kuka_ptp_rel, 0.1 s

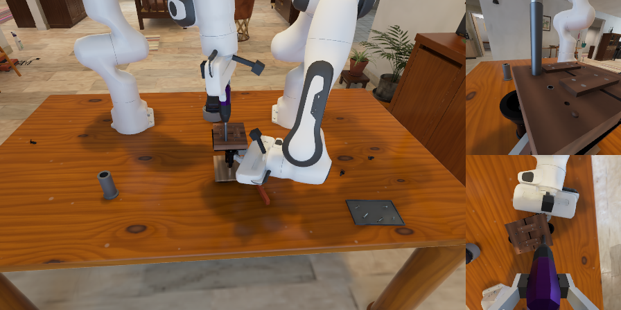R joints 21 -4 24 123 5 55 -32, 437 33 337, 3 9 -100, 97 -26 0, 32. L joints 4 34 9 127 75 87 22, 441 67 121, -42 -91 -6, -91 41 4, 2. Camera 1118 3 669, -78 6 -63, 7 100 1

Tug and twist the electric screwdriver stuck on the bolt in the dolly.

R: PTP_REL {A1 -0.15, A2 -0.56, A3 -0.23, A4 0.99, A5 0.33, A6 -0.42, A7 -0.61}
R: GRIP(23.6)
L: PTP_REL {A1 0.31, A2 0.51, A3 0.27, A4 -0.29, A5 0.40, A6 -0.42, A7 -0.13}
L: GRIP(0.0)
